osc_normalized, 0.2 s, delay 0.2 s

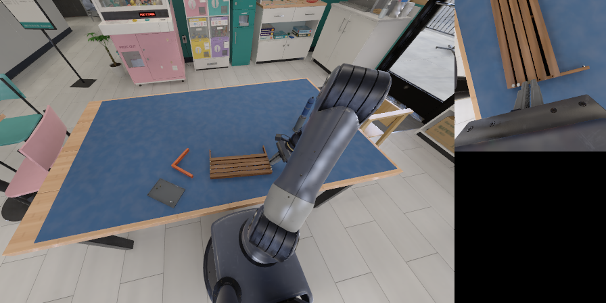R 379 -173 40, 5 48 -88, 100 -9 1, 6. Base. Camera 13 137 687, 59 -12 -80, -20 -98 0

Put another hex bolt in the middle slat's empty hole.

[0.005, -0.001, -0.008, 0.000, 0.000, 0.000, 0.91, 0.000, 0.000, 0.000]
